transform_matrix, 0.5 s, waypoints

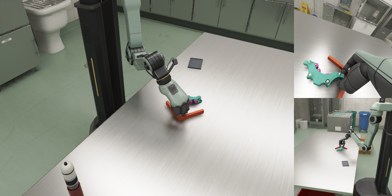R 471 -294 787, 5 24 -97, 86 -51 -8, 12, tips 19 34 149, 20 78 150, 8 53 89, -14 48 80. Base. Camera 694 -1130 1542, -33 71 -63, 91 41 -1
matrix: 0.511 0.858 0.046 0.471 0.829 -0.506 0.239 -0.294 0.228 -0.084 -0.970 0.787; gripper: 0.012; thumb: 0.019 0.034 0.149; index: 0.020 0.078 0.150; middle: 0.008 0.053 0.089; ring: -0.014 0.048 0.080
base: 0.000 0.000 0.000

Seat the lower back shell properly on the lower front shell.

matrix: 0.500 0.865 0.048 0.472 0.841 -0.498 0.210 -0.286 0.205 -0.065 -0.977 0.813; gripper: 0.015; thumb: 0.019 0.031 0.149; index: 0.020 0.081 0.150; ring: -0.014 0.048 0.079
